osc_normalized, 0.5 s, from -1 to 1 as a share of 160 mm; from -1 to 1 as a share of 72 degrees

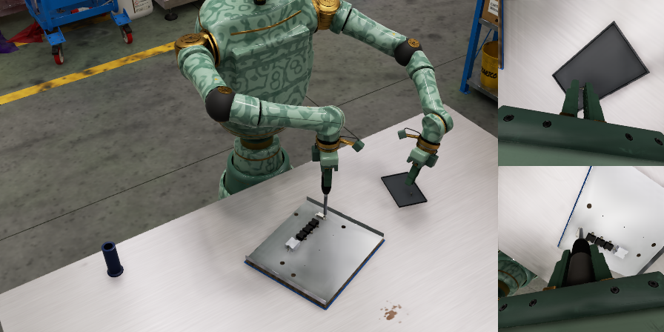R 521 -64 186, -1 1 -100, 86 -51 -1, 29. L 559 239 52, 0 -38 -93, -34 87 -35, 9. Base. Camera 1606 -897 1380, -68 36 -64, 51 86 -5

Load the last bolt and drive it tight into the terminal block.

[0.000, 0.000, 0.000, 0.000, 0.000, 0.000, 0.99, 0.051, -0.017, 0.011, 0.102, 0.173, 0.538, 0.82, 0.000, 0.000, 0.000]
